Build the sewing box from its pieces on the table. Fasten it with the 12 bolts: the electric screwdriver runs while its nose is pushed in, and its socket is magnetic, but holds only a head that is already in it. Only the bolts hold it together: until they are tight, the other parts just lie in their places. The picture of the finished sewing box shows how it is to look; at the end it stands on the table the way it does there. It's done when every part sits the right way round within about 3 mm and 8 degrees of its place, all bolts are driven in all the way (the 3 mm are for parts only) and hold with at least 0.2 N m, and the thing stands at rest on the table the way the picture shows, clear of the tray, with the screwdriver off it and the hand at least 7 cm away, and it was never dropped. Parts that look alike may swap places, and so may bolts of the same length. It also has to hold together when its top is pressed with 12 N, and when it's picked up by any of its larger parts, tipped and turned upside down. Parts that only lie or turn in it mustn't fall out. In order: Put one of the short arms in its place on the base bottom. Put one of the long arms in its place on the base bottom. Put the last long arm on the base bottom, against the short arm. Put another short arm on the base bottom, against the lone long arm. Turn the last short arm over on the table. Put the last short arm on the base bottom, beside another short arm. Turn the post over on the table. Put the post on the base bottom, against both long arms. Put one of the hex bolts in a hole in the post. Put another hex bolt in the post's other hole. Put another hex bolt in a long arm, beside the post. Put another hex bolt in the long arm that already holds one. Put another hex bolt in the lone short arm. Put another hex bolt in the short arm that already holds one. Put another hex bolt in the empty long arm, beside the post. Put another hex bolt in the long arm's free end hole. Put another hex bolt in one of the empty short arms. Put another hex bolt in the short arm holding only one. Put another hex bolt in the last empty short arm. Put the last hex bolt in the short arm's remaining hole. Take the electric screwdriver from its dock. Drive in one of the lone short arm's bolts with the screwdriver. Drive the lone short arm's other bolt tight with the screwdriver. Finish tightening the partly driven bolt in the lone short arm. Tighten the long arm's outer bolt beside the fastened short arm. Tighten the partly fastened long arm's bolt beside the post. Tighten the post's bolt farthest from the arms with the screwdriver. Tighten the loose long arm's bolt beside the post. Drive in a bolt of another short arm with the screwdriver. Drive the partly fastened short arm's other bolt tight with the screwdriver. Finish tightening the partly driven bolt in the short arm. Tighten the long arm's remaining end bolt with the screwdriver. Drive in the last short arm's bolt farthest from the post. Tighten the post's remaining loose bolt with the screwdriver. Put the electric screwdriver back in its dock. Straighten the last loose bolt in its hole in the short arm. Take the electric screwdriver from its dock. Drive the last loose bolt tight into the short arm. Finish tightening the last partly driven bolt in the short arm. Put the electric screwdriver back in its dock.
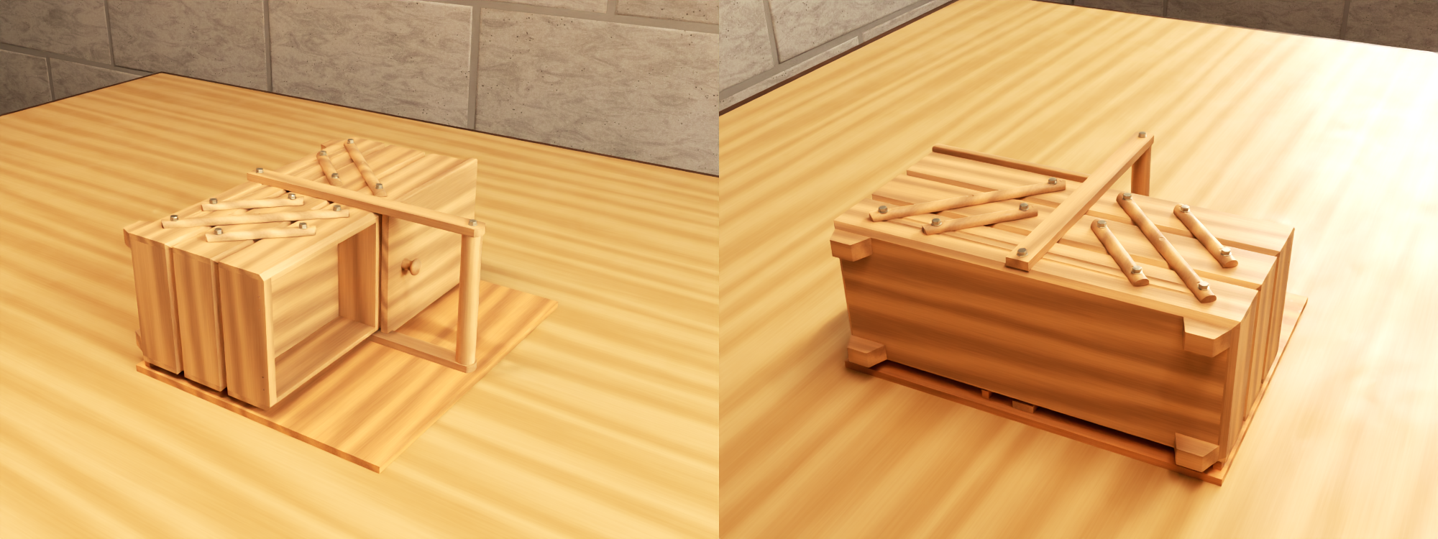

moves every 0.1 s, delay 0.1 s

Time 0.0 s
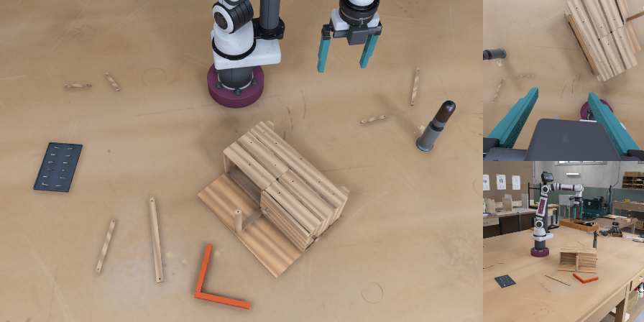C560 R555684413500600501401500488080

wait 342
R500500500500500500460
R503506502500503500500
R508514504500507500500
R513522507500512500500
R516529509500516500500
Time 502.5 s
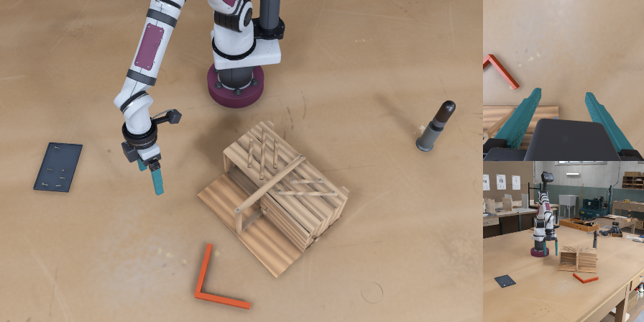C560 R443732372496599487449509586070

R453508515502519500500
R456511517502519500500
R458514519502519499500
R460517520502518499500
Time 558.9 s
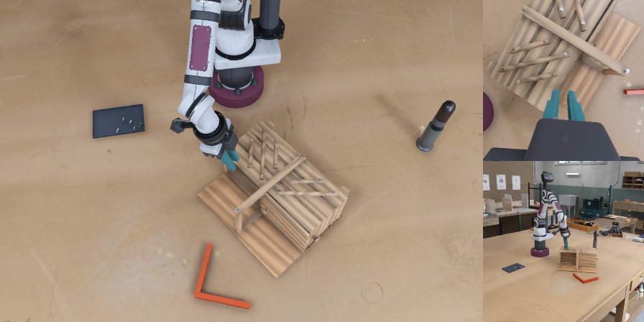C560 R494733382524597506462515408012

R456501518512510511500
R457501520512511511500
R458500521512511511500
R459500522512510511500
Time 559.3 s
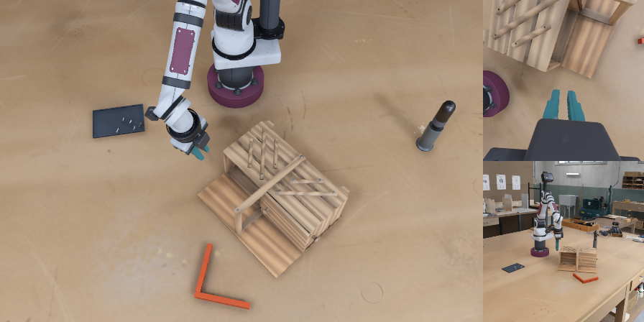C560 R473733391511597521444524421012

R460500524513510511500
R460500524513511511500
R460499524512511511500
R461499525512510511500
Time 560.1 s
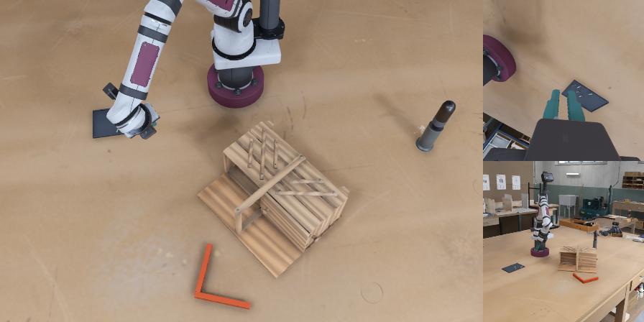C560 R440733412496585553416526453012

R470512525512510511500
R472516525512510511500
R474520524512510511500
R477524524512510510500
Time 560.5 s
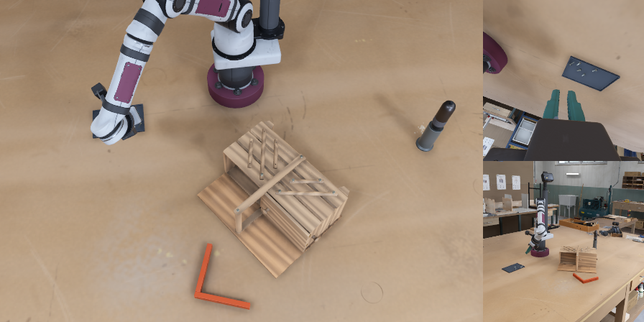C560 R428740423494573568406519471012

R479528524512510510500
R480530524511510511500
R480530524511510511500
R482530522511509510500
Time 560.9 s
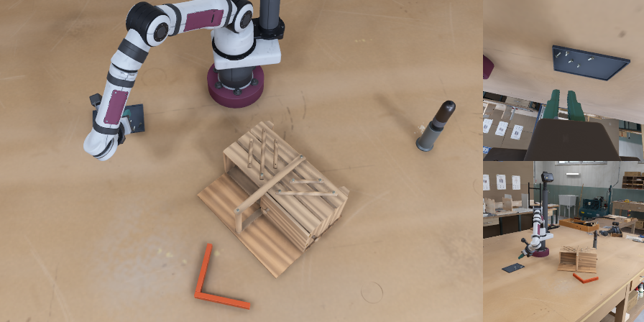C560 R419752433496559581401509489012

R485531519509508508500
R489529514506506506500
R494525507503502504500
R498518502501500502500
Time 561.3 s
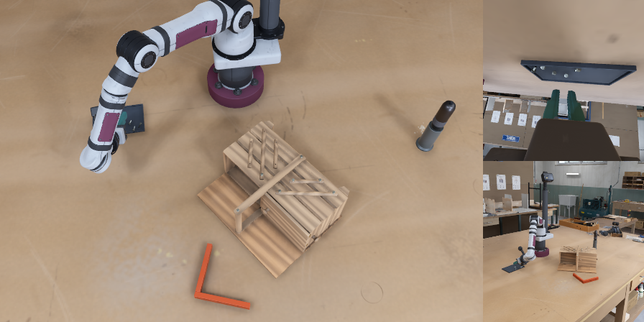C560 R414764439499550587400500499012

R500509500
hold
hold
hold
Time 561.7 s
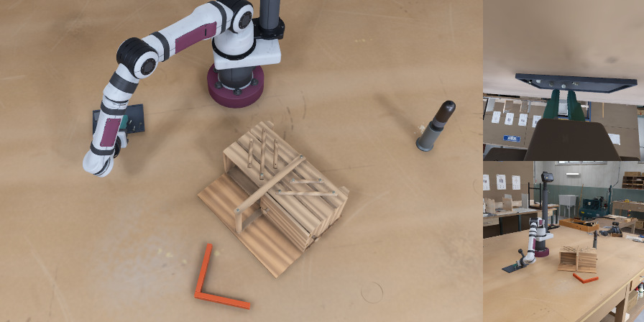C560 R414766439499550587400500499012

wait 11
R499501501500499500500
R499504502500498500500
R499506502500497500500
R499506501
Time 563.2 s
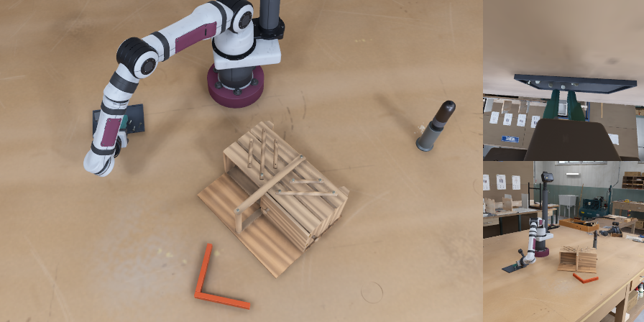C560 R414767440498550586400500497012

R500504501
R500502500
hold
R500501500500500500496
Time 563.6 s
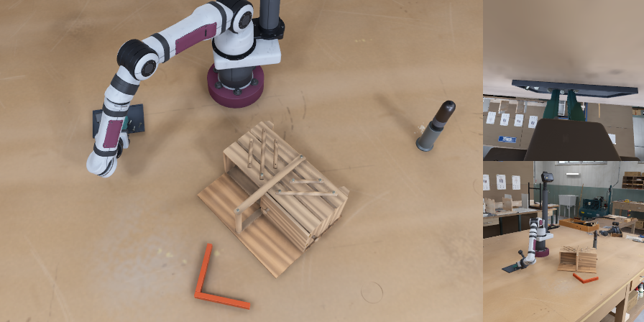C560 R414769440496550586400500495012

hold
R500501500500500500497
hold
hold
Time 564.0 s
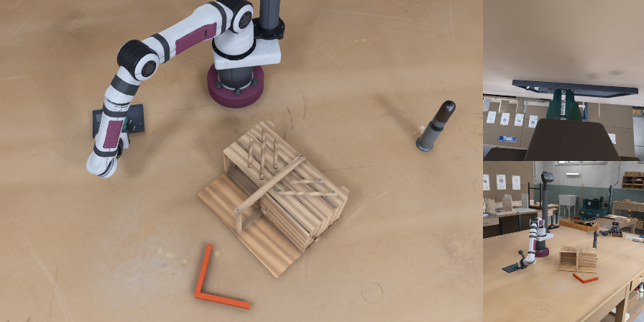C560 R414769440496550587400500496006

R500501500500500500497
hold
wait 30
R500500500
R500496500
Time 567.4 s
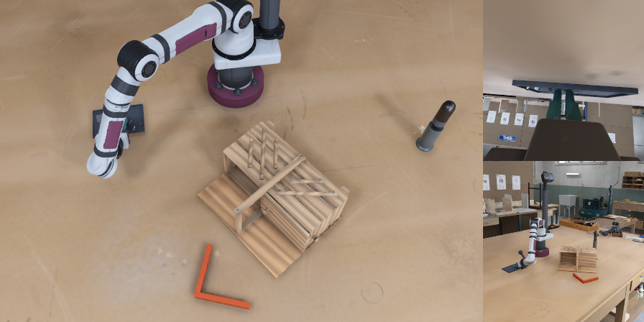C560 R414769440496549587400500495006

R500489500499500500500
R504480497497501501500
R510473493495503502500
R517468486491506504500
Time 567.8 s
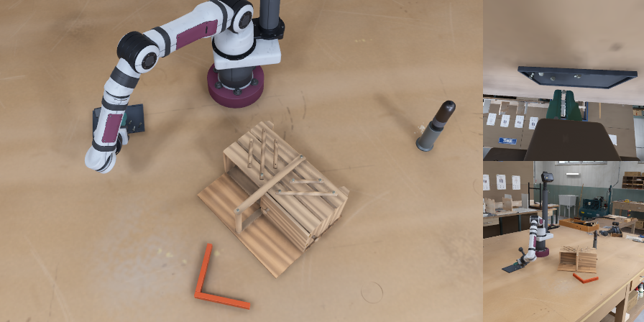C560 R416761438497553585400498497006

R524464480487508506500
R527463477486509507500
R528463476486510507500
R529465476485510507500
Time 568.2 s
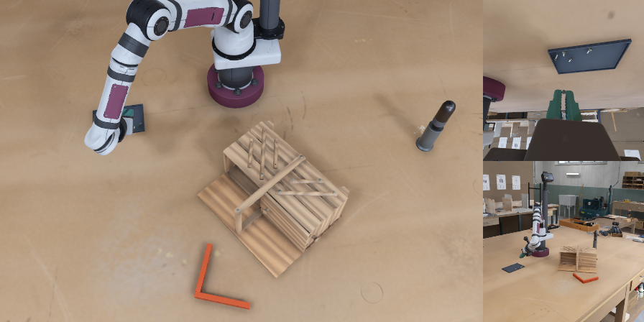C560 R427745429499570572401488510006

R531468477485510507500
R533473477485510507500
R535478478485510507500
R539483479485510507500
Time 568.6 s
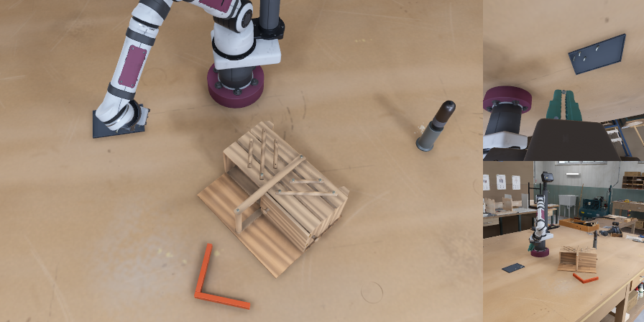C560 R441733419499584554406481527006

R543488481485510507500
R546493482485510506504
R549496483484509506500
R550499484484509506500
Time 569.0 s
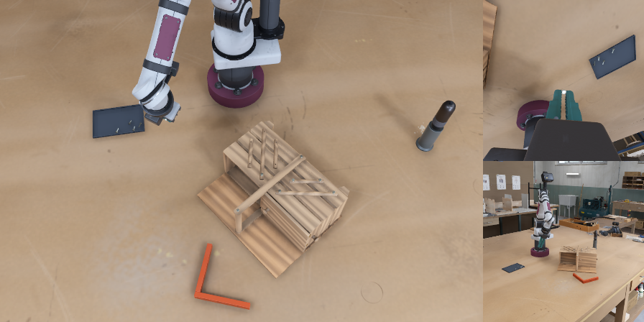C560 R458730413495593537412478542006

R551501485484510506500
R551501487484509505500
R550500490485509505500
R546500493486508505500
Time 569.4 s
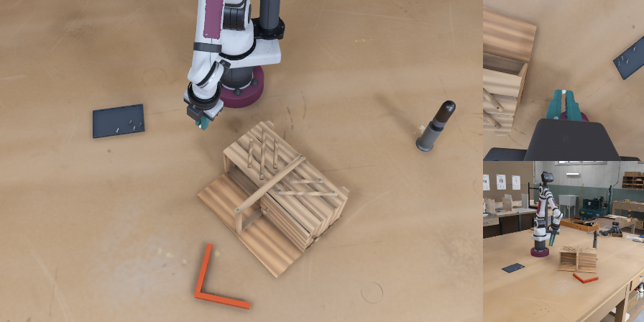C560 R482730407485598514422480560006

R543500495487508504500
R540500498487507503500
R538500500488506503500
R537500503489506504500
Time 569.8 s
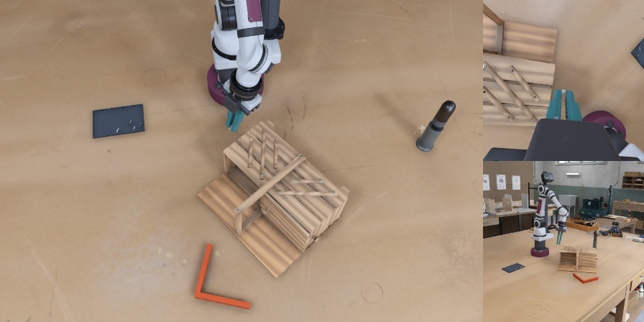C560 R497730406479598498430486570006

R536500506490506504500
R534501507490506503500
R531504507491506502500
R522510505494504502500
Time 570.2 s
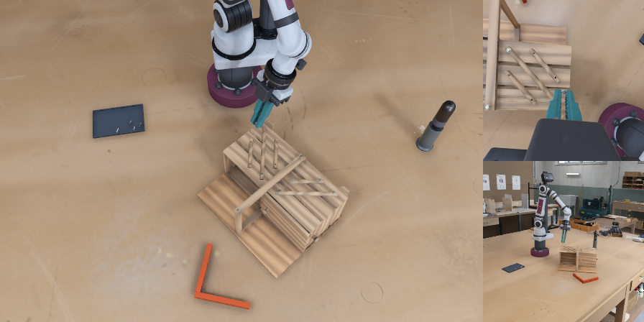C560 R513730409470594484438493578006

R512516503497502501500
R505513501
hold
hold
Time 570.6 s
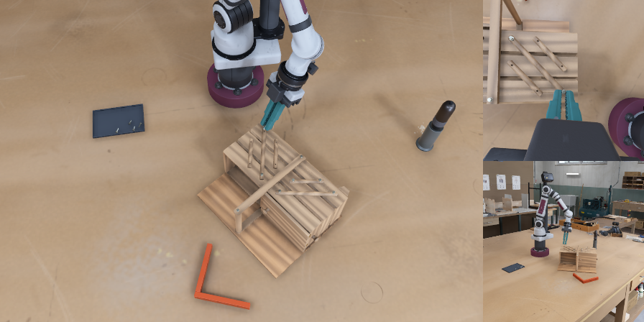C560 R516735409468593482440495580006

hold
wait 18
R500502500
R500504500
R500505500
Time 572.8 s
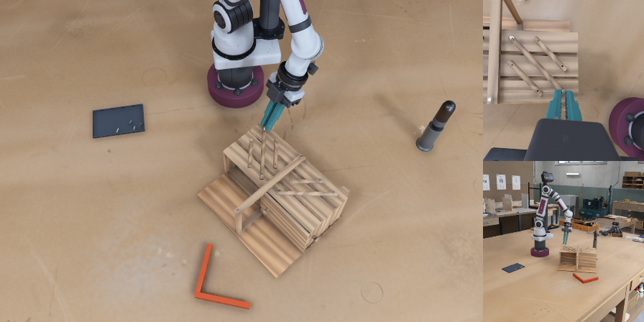C560 R516736409468593482440495580006

hold
hold
hold
hold
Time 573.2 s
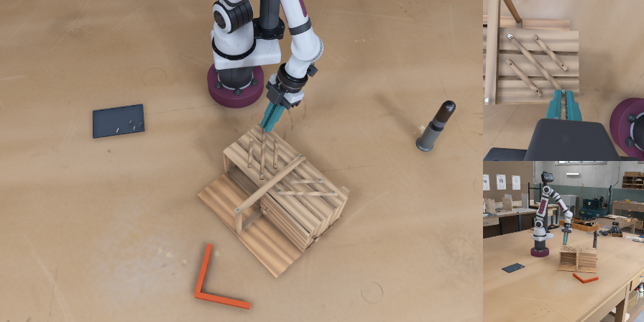C560 R516737409468593482440495580006

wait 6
R500501500
R500502500
R500502500
R500502500
R500502500
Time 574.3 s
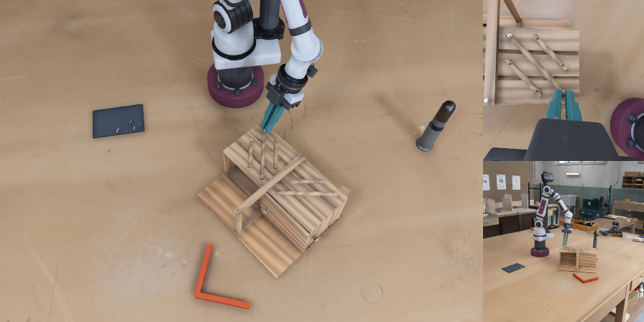C560 R516737409468593482440495580006

hold
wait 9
R500501500
R500503500
R500503500
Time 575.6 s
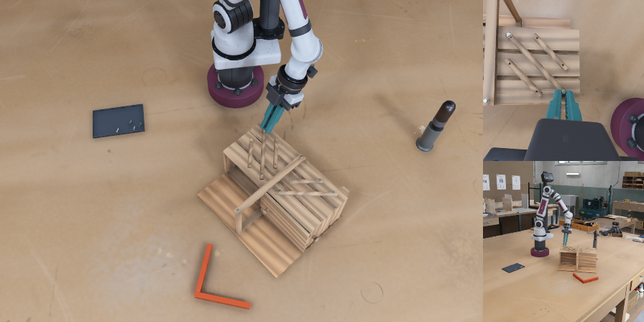C560 R516738409468593482440495580006

R500502500
hold
hold
hold
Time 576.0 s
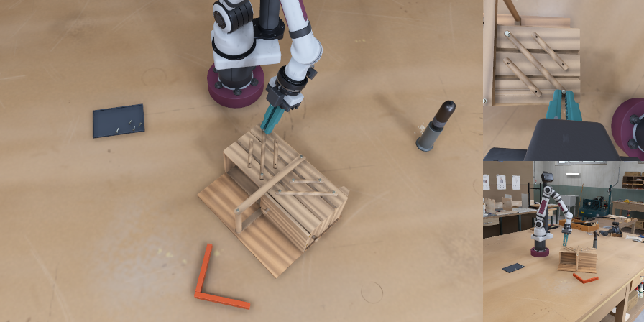C560 R516739409468593482440495580006

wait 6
R501500500
hold
hold
R500500500500500500514
R500500500500500500506
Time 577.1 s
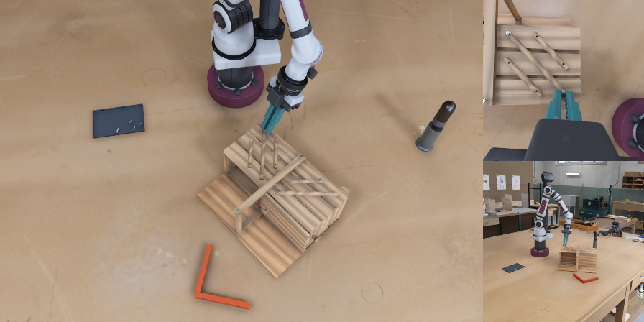C560 R516739409468593482440495580008

hold
hold
hold
hold
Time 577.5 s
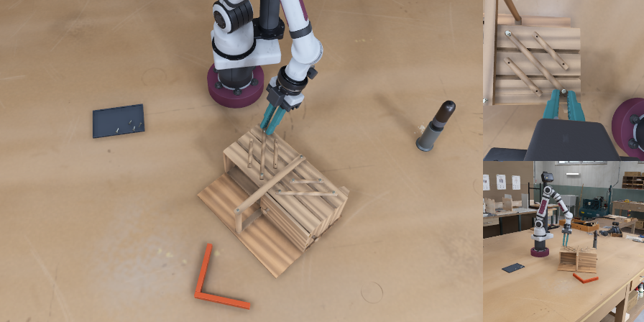C560 R517739409468593482440495580012

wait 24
R500496500
R500491500
R496487499501499499504
R490485498503499498500
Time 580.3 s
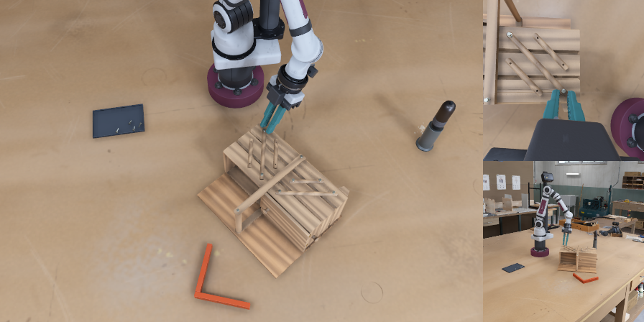C560 R517737409468593482440495580012

R481488496505498496500
R474495495507497495497
R470499495509496495500
R468500495510496494500
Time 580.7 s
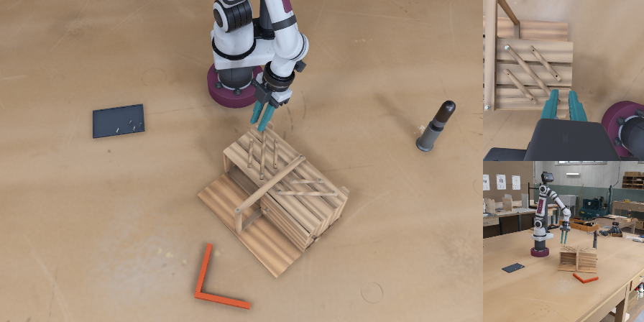C560 R508732408477597490436492576013

R467501496509496494500
R466501498509496495500
R465501501510496495500
R463501503511495494500
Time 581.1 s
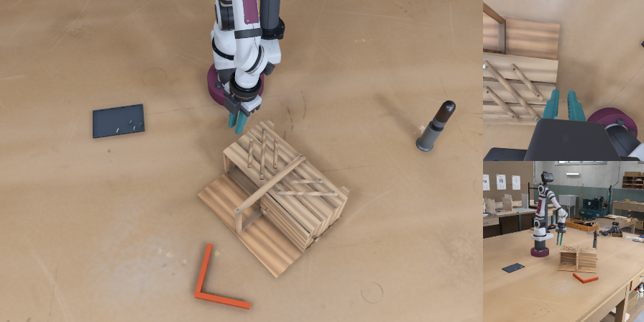C560 R494732406488599503430489571013

R460501505512495493500
R457500508512495493500
R455499510513494493500
R452499512514494492500
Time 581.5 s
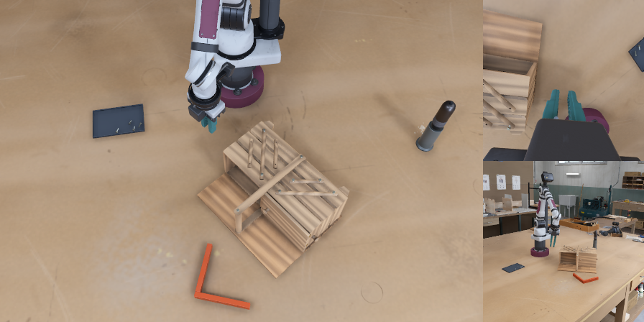C560 R476732408500598519424487563013

R451501514515494491500
R452503515515493491500
R454507516515493492500
R456511519515493492500
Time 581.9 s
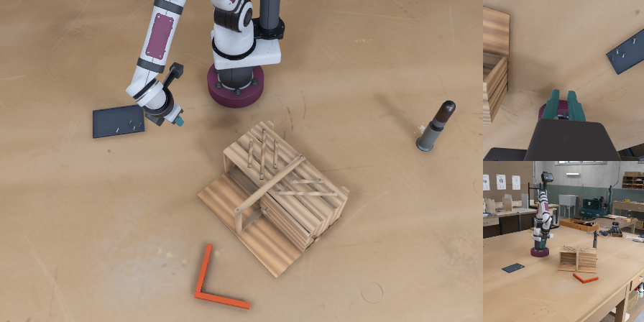C560 R456733414512591540416488553013

R459515520515493492500
R462519521515493491500
R465524522516493491500
R467528523515493491500
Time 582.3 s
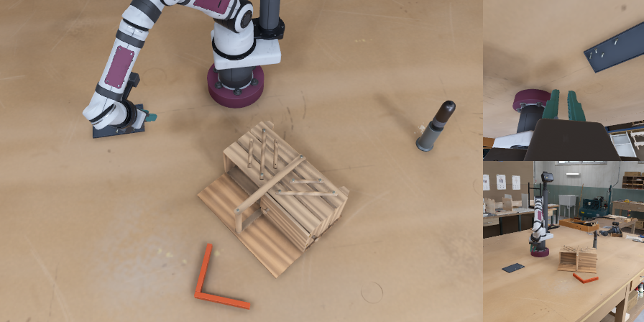C560 R439739422520578559410491543013

R469532524515493491500
R471534524515493491500
R473535522514493492500
R477533519511494493500
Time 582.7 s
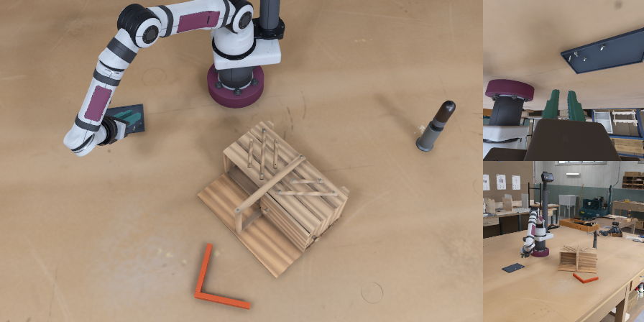C560 R426753432525559576406497533013

R484530514508495495500
R492526508
R497519503502498500500
hold
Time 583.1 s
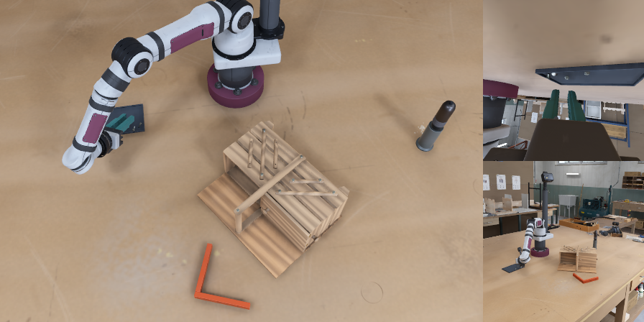C560 R420765437525550583404501528013

hold
hold
R500501500
hold
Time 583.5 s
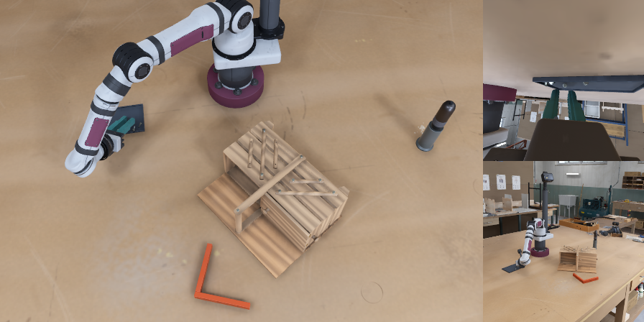C560 R420766437524550583404500528013

hold
hold
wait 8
R499501500
R499504501499498500500
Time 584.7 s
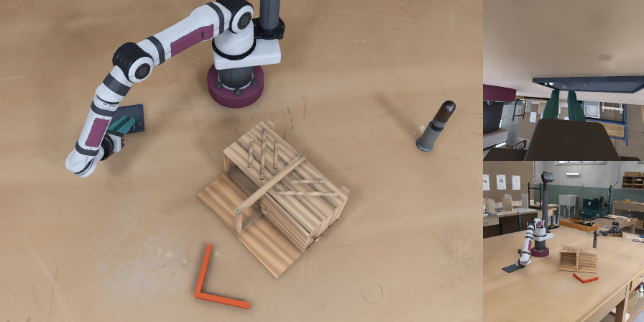C560 R420766437524550583404500528013

R499506501499497500500
R500506500
R500505500
hold
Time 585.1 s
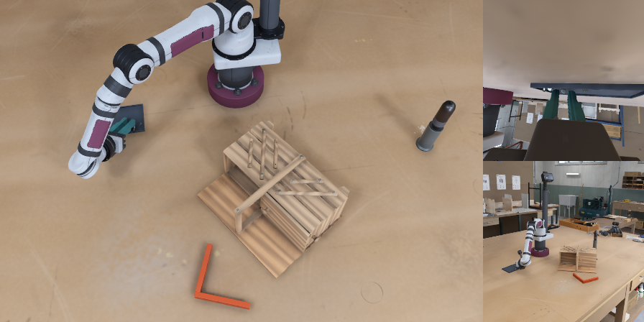C560 R420769438522550584403500525013

hold
R500501500500500500495
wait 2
R500501500500500500497
hold
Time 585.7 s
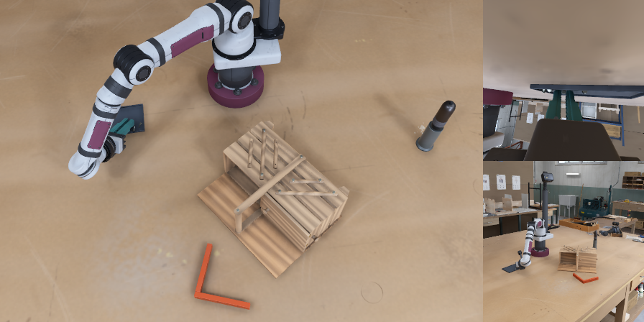C560 R420769438522550584403500525006

hold
R500501501499500500497
hold
hold
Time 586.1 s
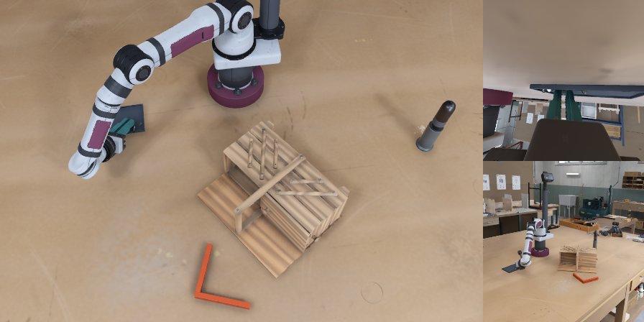C560 R420769438522550584403500525006

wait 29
R500499500
R500494500
R501487499
R505477495498502502500
R510470490496504505500
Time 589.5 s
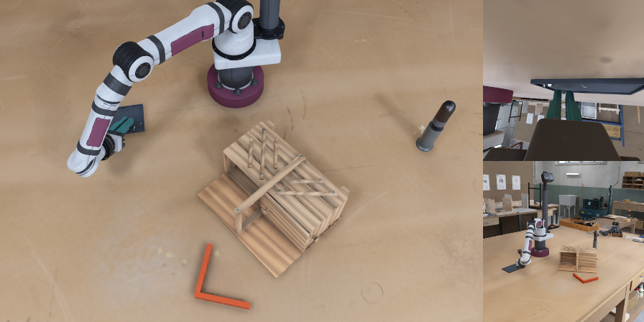C560 R420765437522551583403500525006

R515465482493506508500
R520463476490508510500
R523462473489509511500
R525462472488510511500
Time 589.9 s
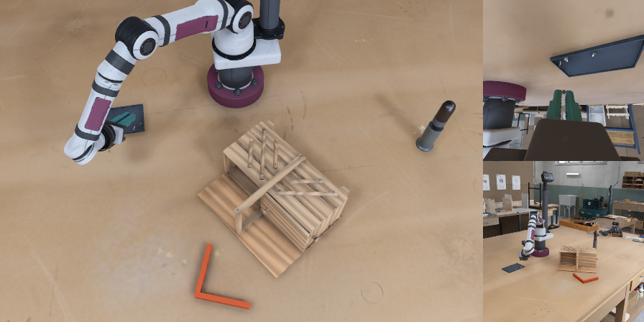C560 R427749429521564574407491534006

R526466472488510510500
R528470472489510510500
R531475472489510511500
R534479472488510511500
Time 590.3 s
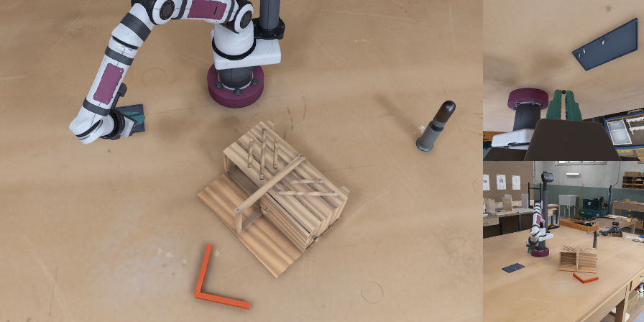C560 R439735417518579559414483549006

R537485472488510510500
R540491472488510510500
R544495473488510511500
R546497474487510510500
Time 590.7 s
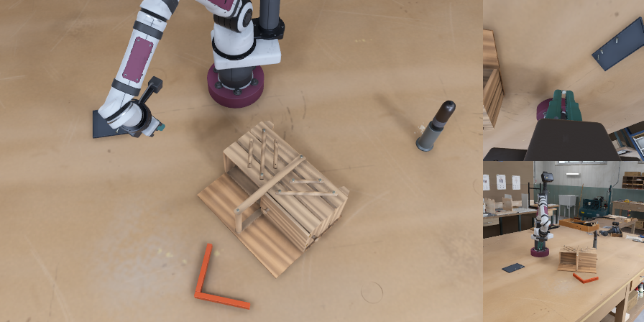C560 R455730405510590542426479563006

R548499474487510510500
R548500475488510510500
R548500477488510510500
R548500479487510509500
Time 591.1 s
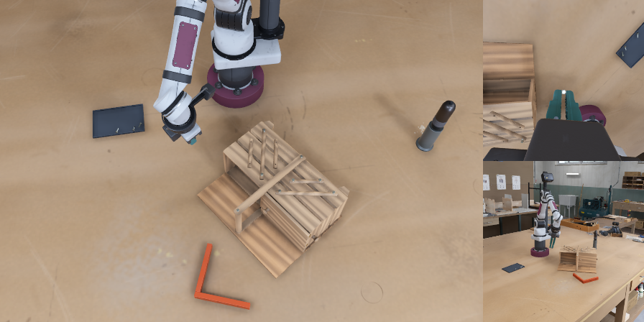C560 R475730395498597525439479577006

R547501482488509509500
R547500485488509509500
R547500487488508508500
R546500490489508508500
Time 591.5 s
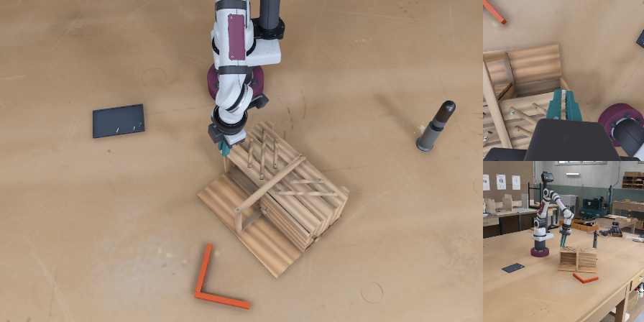C560 R493730388486598511451484586006

R546500493489508509500
R545500496489508509500
R543502498490508507500
R537506498491507506500
